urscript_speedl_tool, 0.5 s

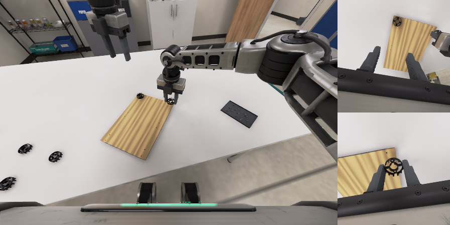R 10 393 382, 0 100 0, 94 0 -33, 38. L -180 198 423, 0 100 0, 93 0 -37, 56. Base. Head 0 52. Camera 450, 0 79 62, 100 0 0

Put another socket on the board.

speedl(in_tool([0.011, -0.022, 0.029, 0.00, 0.00, 0.08]), a=5) # right
rq_move(191) # right
speedl(in_tool([0.000, 0.000, 0.000, 0.00, 0.00, 0.00]), a=5) # left
rq_move(124) # left
set_base([0.000, 0.000, 0.000])
set_head([0.00, 0.00])
